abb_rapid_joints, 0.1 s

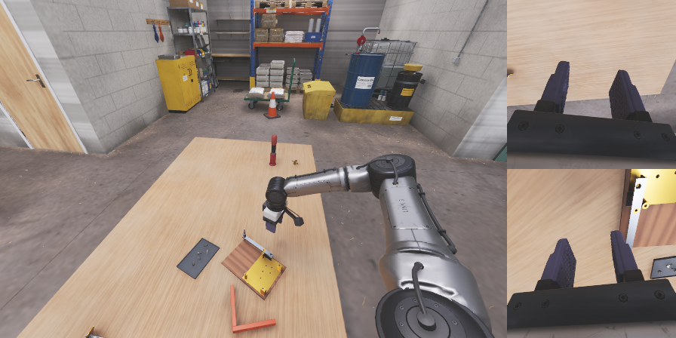R joints 61 92 -86 103 85 -66 19, 355 -576 127, 0 0 -100, 11 99 0, 44. L joints 90 56 -87 119 91 -93 63, 449 251 285, 0 0 -100, 0 100 0, 50. Torso joints 343. Base. Head -64 35. Camera 199 -79 750, 36 -73 -57, -90 -45 0
T_ROB_R: MoveAbsJ [61.4,91.7,-85.6,103.1,85.1,-66.3,19.0], vmax, fine, tool0;
T_ROB_R: g_MoveTo 44.4;
T_ROB_L: MoveAbsJ [90.0,56.0,-87.0,119.4,91.3,-92.6,63.4], vmax, fine, tool0;
T_ROB_L: g_MoveTo 50.0;
Set_torso [343.1];
Set_base [0.0,0.0,0.0];
Set_head [-63.6,35.0];

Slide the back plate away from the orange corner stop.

T_ROB_R: MoveAbsJ [61.1,91.7,-85.3,105.8,84.0,-66.6,22.8], vmax, fine, tool0;
Set_head [-63.5,35.0];
